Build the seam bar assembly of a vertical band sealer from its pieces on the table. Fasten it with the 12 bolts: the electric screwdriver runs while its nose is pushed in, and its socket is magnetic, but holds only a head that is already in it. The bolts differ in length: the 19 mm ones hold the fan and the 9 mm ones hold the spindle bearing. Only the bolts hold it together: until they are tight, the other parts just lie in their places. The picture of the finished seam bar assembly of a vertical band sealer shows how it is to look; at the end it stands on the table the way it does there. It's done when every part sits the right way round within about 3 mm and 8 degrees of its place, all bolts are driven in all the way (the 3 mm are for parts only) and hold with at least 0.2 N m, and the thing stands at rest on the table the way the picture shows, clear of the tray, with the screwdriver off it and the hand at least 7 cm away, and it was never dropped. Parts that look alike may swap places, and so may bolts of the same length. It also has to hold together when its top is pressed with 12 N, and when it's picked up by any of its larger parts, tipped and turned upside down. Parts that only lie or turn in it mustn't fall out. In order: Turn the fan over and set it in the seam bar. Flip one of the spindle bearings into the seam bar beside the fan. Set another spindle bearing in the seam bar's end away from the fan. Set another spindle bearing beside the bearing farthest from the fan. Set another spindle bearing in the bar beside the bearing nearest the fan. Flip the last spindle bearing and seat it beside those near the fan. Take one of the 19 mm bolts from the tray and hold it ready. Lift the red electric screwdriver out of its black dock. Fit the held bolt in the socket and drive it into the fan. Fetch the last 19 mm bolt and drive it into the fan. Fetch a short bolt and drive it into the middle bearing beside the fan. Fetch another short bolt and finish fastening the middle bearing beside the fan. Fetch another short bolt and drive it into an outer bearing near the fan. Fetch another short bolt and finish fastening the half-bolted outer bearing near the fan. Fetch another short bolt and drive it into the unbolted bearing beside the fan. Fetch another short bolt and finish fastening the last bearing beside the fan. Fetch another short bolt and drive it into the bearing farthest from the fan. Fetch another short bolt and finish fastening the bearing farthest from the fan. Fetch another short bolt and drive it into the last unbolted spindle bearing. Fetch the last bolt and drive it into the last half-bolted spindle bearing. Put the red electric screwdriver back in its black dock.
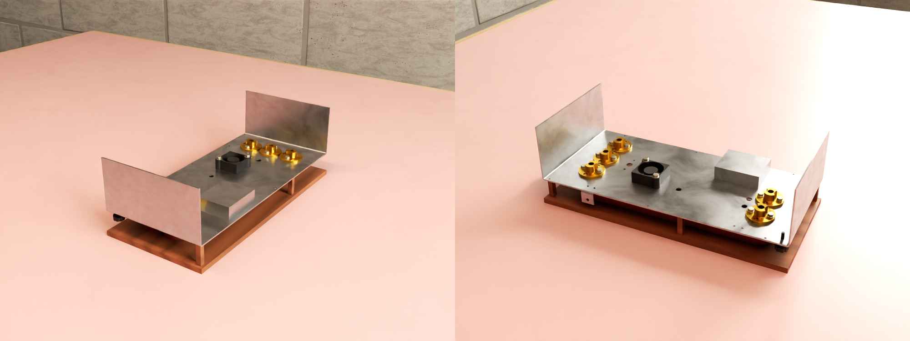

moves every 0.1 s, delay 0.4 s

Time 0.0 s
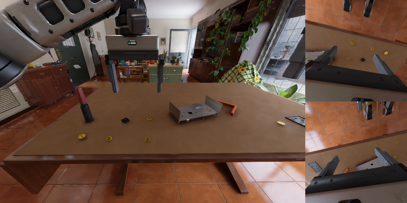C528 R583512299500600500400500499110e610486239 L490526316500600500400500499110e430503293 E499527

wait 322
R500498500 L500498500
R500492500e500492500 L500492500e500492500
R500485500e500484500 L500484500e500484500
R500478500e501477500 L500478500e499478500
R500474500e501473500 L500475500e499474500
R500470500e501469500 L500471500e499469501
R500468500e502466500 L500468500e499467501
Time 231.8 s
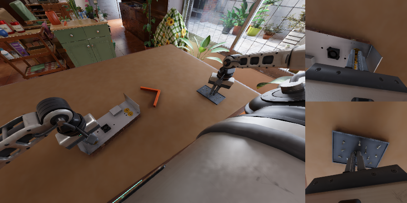C551 R593619362500600500412500548007e607527301 L437611286500600501431501428010e390563231 E467550

hold
hold
hold
hold
hold
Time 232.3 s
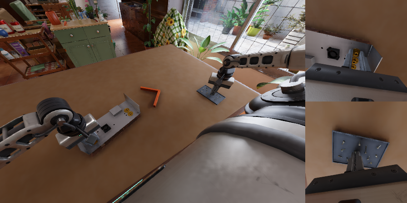C551 R594619362500600499412500548001e607528301 L437611286500600501431501428020e390563231 E467550

hold
Re498495503 Le496487503
hold
hold
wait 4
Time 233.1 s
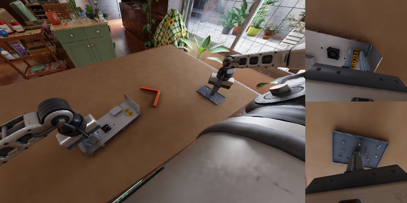C551 R594619362500600499412500548001e606527302 L437612286500600501431501428020e389560232 E467550

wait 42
R500501500 L500500500
R500499500 L500498500
R501494500 L500495500
R500485500 L500490500
R500478500 L500486500
R500478500 L500479500
R500483500 L500472500
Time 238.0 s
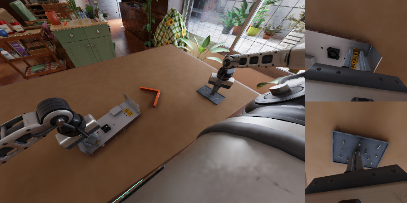C551 R594619362500600499412500548001e606527302 L437611286500600501431501428020e389560231 E467550

R500491500 L501465501e496480508
L502459500e495471510
L500454499499499500500e493461508
L496452498499497500526e492455503
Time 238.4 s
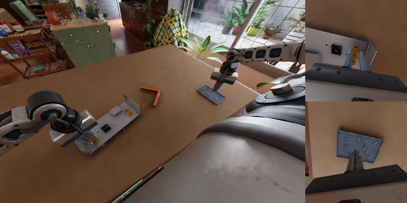C551 R594610362500600499412500548001e607523300 L437604286500600501431501428020e388558232 E467550

L490452496500493500500e492453496
L485455493500488500500e491460488
Re501503499 L477462488499483500500e490466478
L469471484499479500500e488474468
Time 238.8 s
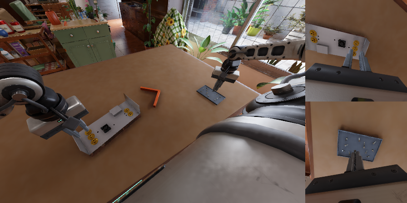C551 R594609362500600499412500548001e607522299 L437585285500600500432501427020e386545236 E467550

L462480481500477499500
L458486478500476499500
L457495474500476500500
L457500473499476501500
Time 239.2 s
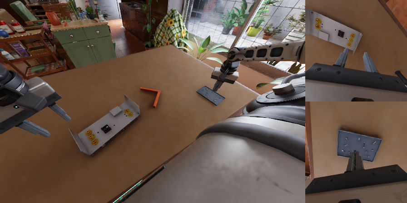C551 R594611364500600499412500548001e608524301 L429569283500600500448500415046e382530233 E467550

L455501472499476501500e496502455
L453500473500476500500
L453501474500476500500
L454501475499476500500
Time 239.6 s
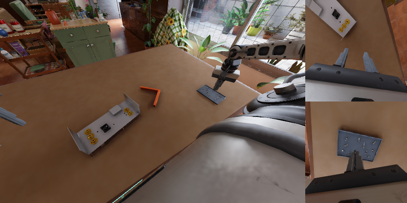C551 R594608362500600499412500548001e608522298 L411561271501600501482501402046e377524212 E467550

L454498474499476500500
L454497472500476501500
L454498473500476501500
L455500474500476500500
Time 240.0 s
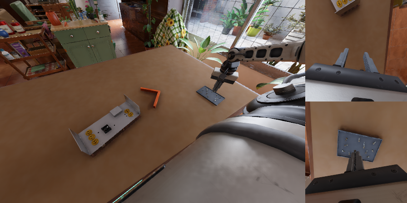C551 R594612364500600499412500548001e608524301 L391565262501600501518500402046e377529195 E467550

L456501475500476500500
L457501475499476501500
L456500476499476501500
L454500476500476500500
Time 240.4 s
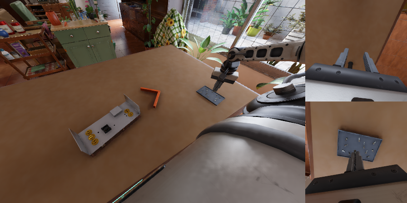C551 R594611364500600499412500548001e608524301 L371564250501600501552500414046e379530182 E467550

L454499474500476500500
L455500473500476501500
L457503474500477501500
L459507477499479501500
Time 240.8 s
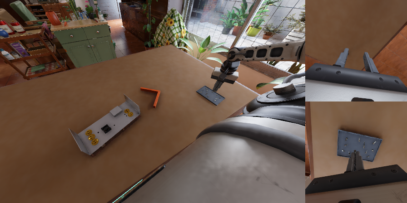C551 R594611364500600499412500548001e608524301 L352564239501600500579500439046e381530177 E467550

L463508481499482501500
L471509485500487501500
L481508490500492501500
L490507495500496501500
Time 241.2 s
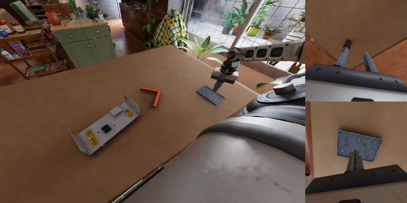C551 R594611364500600499412500548001e608524301 L333565228501600501595499470046e381530177 E467550

L496504499
hold
hold
hold
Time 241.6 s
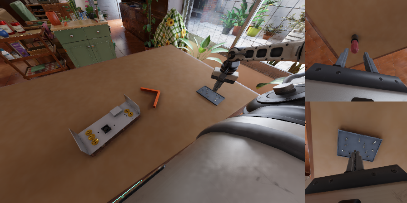C551 R594611364500600499412500548001e608524301 L322569222501600501599499488046e379531182 E467550

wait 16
L500501500
L499504500
L499509500
L499515500499499500500
L500521500
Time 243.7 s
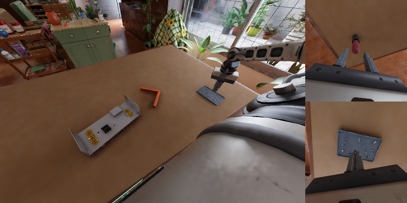C551 R594611364500600499412500548001e608524301 L321569222500600501599500488046e379531182 E467550

L500526500
L500529499
L499529499
L499526500
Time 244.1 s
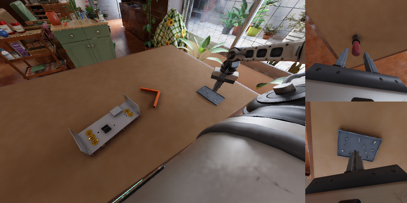C551 R594611364500600499412500548001e608524301 L321574222500600500599500489046e379532182 E467550

L500523500
L500517500
L500511500
L500506500
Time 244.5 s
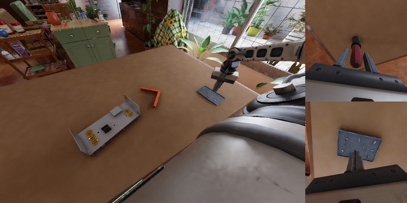C551 R594611364500600499412500548001e608524301 L321586222500600500599500489046e380534180 E467550

L500504500
hold
L500503500500500500460
L500503500500500500460
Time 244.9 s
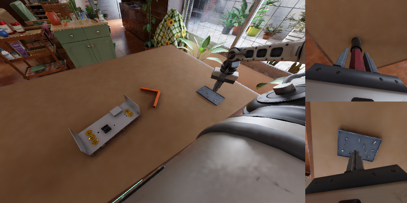C551 R594611364500600499412500548001e608524301 L321593222500600500599500489046e380536180 E467550

L500503500500500500471
hold
hold
hold
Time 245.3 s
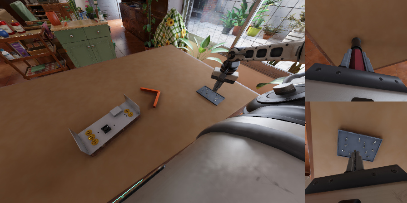C551 R594611364500600499412500548001e608524301 L321593222500600500599500489028e380536180 E467550

hold
hold
hold
Le501510500
Re500500500
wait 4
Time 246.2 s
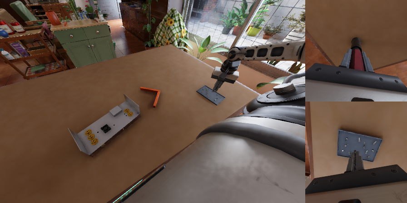C551 R594610362500600499412500548001e607522299 L320591220500600500599500489028e379535178 E467550

hold
hold
hold
hold
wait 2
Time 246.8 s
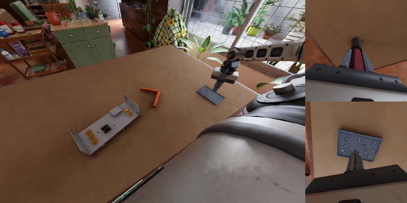C551 R594611364500600499412500548001e608524301 L321593222500600500599500489028e380537180 E467550

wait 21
R498499500 L500501500
R494498497500501501500 L499496500
R487496493499502503500 L499488500
R479494488497503506500 L499474499
R470494483495505510500 L500464499
R462495478493507514500 L501457500
R456497474491508516500 L503456503
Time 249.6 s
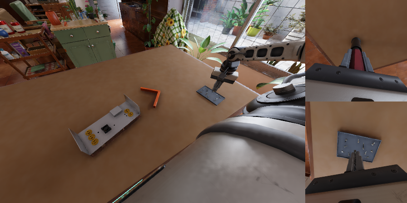C551 R592611363499600499413500549001e608523301 L321592222500600500599500489028e380537180 E467550

R452498472490508516500 L508459506
R450497471490508516500 L516465511
R449496471490508517500 L526474517
R449496471489508517500 L535483523500499499500
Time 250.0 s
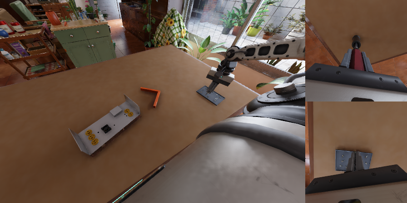C551 R578608355482598492418490556001e609521299 L321577222500600500599500489028e380534181 E467550

R449497472488508516500 L541491528
R450497472488507516500 L545497530
R451499471487507516500 L548499530
R453500472487507516500 L550499530500499499500
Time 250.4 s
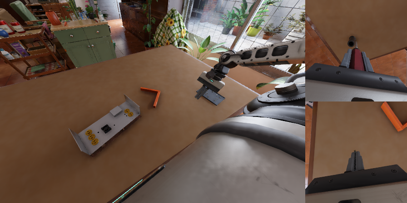C551 R556607342458589481429481568001e609521298 L329563227499600500599501489028e380532181 E467550

R453500472487506515500 L548500532
R453498473487505515500 L546500533
R454495473486505515500 L545501533500499499500e495499519
R455493473486505514500 L547501532
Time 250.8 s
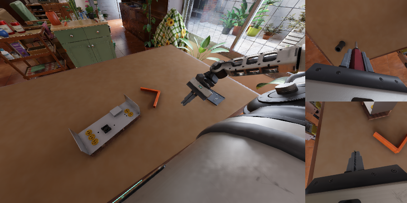C551 R535606330436572472442480579001e608524300 L349562240499600500599501490028e380532179 E467550

R455493472486504514500 L547501530
R454493472486503514500 L547501529e496500527
R454492473486503514500e485533513 L546499528501499500500e497494528
R456494474487503512500 L546498526e498488529
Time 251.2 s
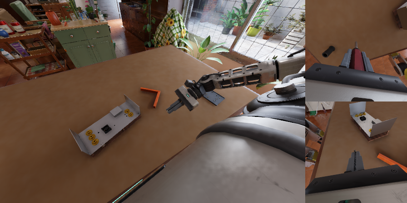C551 R514605318420549465453485587001e606532305 L369562253500600499600500491028e378533186 E467550

R461496477489502510500 L547497524e499489532
R467496482493501507500 L550496524500499499500e501484534
R476499488496500504500 L552499522e504485537
R485499494498500502500 L553499521
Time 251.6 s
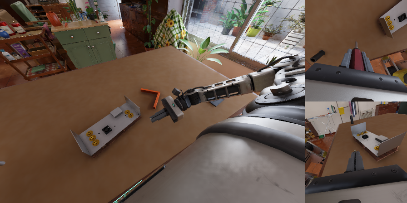C550 R494601306411524462460495591001e600542310 L389562266499600500600501492028e376531198 E467550

R494498498 L553500519
L552500518501499500500
L551500516
R500501500 L551500516
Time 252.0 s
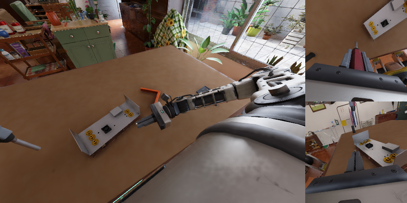C551 R482601299409512460460501592001e593556314 L411562276500600500600500493028e377526212 E467550

L551500516500499499500
L552500516e527490542
L553499517
L553498517
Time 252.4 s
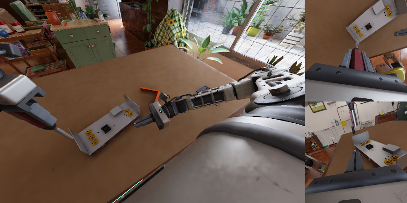C551 R481599299409511461461501592001e593556314 L433561283499600500600501494028e382523231 E467550

L552500517500499500500
L549502516
L542503515
L533504512
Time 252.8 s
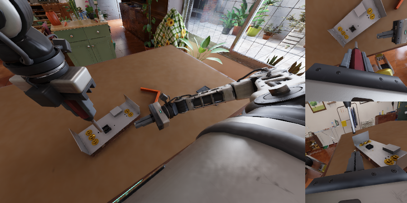C551 R480600299409511461461501592001e592557314 L456562290500600500600500495028e394520250 E467550

L522505508
L512504504
L505502501
L501500500
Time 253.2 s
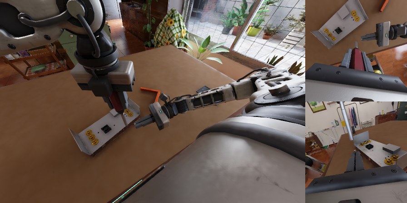C551 R480600299409511461461501592001e592557314 L476563297500600499600500496028e410518264 E467550

L500499500
hold
hold
hold
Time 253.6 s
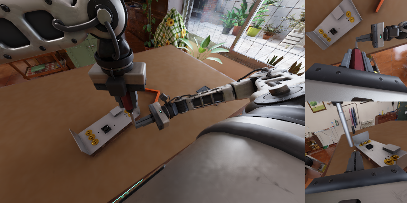C551 R480600299409511461461501592001e592557314 L481565298500600500600500496028e416518268 E467550

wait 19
L500500501
L500502502
L500504503
L500505503
L501505503
L501504502
L500502500
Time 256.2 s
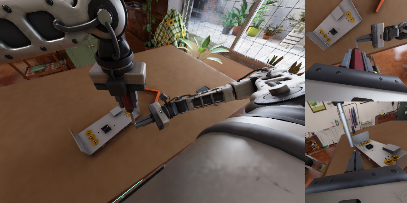C551 R480600299409511461461501592001e592557314 L481565299500600500600500496028e416518268 E467550

L500502500
L500502500
L500502500
L500502500500496500500
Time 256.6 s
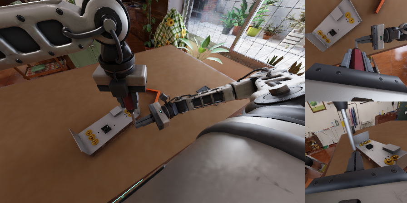C551 R481600299409511461461501592001e592557314 L481568300500600500600500496028e417520268 E467550

L499501500500489500500
R500498500 L499500500500484500500
L499500500500483500500
L500500499500483500500
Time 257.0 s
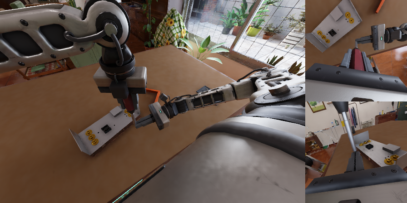C551 R481600299409511461461501592001e592557314 L481569300500600500600500496028e416520268 E467550

L500500499500483500500
L500500500500483500500
L500500500500482500500
L500500500500482500500
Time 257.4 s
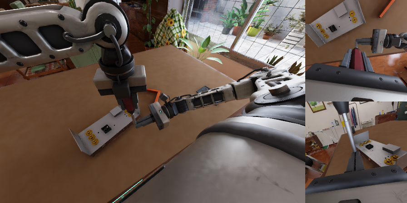C551 R481600299409511461461501592001e592557314 L481569300501600500599500516028e416520268 E467550

L500500500500483500500
L499500500500483500500
L499500500500483500500
L500500499500483501500
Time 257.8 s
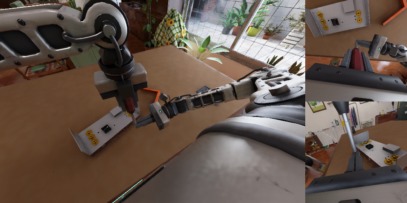C551 R481600299409511461460501592001e592557314 L481569300501600500591499541028e416519268 E467550

L500500499500483501500
L500500500500483500500
L500500500500483500500
L500500500500483500500
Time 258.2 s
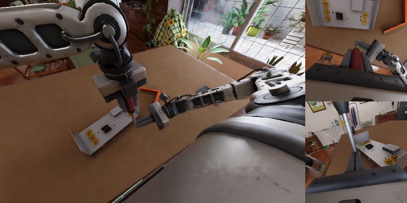C551 R481600299409512461461501592001e592557314 L481569300501600500577499563028e416518267 E467550

L500500500500483500500
L499500500500488500500
L499500500500499500500
L500500500500507501500
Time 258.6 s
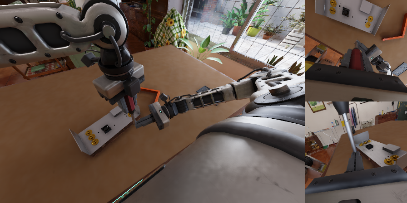C551 R481600299409511461460501592001e592557314 L481569300501600500558500581028e416516267 E467550

L500500500500509501500
L500499500500508500500
hold
L500500500
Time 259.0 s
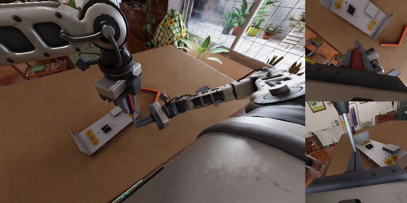C551 R481600299409512461461501592001e592557314 L480569300501600500545499589028e415516267 E467550

hold
hold
Le502490498
hold
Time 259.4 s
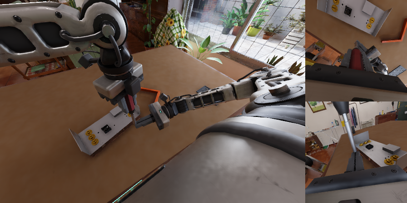C551 R480600299409511461461501592001e592557314 L480569300501600500554500584028e416516267 E467550

hold
hold
hold
hold
hold
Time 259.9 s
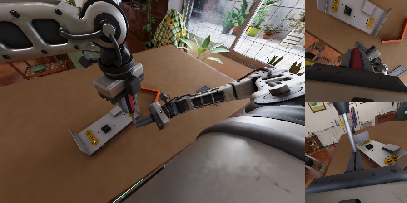C551 R481600299409511461461501592001e592557314 L481569300501600500554500584028e416514266 E467550

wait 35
R500500500500500500514
R500500500500500500508
hold
hold
hold
R505500503499500499500 L498497500
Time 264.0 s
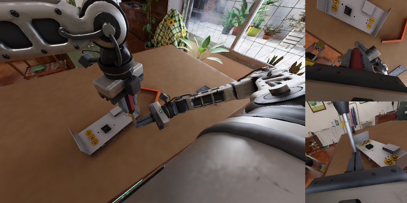C551 R481600299409512461461501592013e592557314 L481569300501600500554500584028e416514266 E467550

R511500507498501497500 L494494500
R521501513494502492500 L486492500
R529501517489503486500 L477493500
R538504523483506479500 L467496502500500501500
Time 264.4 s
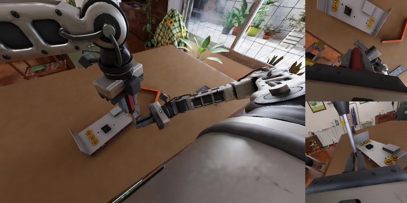C551 R481600299409511461460501592009e592557314 L480569300501600500554500584028e416514266 E467550

R544507527478509473500 L461499503
R547507529476513469500 L459505503
R547506529475515467500 L460511504
R546505531476518467500 L467515504
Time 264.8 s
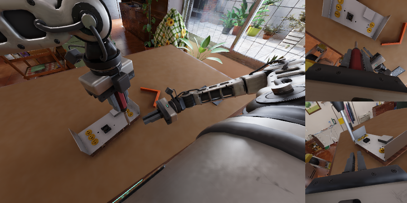C551 R491600306410521462465518592009e597549313 L473566300501600500554499584028e412513264 E467550

R546506534477521468500 L476517503
R547506534479525469500 L485515501
R548506532480527469500 L493511500
R549505532482529470500 L498506500
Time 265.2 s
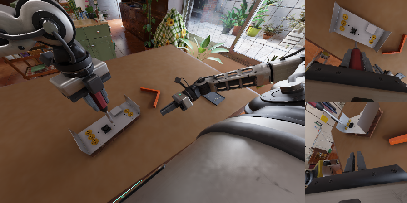C551 R511603318419549467501558581009e605535307 L456569302500600500554500584028e401515256 E467550

R550504532484531471500e503493494
R550503533487533472500
R550503533490534473500
R551504532492536474500
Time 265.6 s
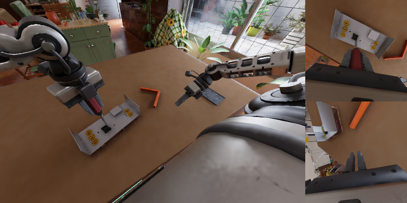C551 R532605332437573474556566550009e608527302 L450576302500600500554500584028e397519253 E467550

R552504531495537475500
R551506530498537477500
R549509528500537479500
R542511525501532482500
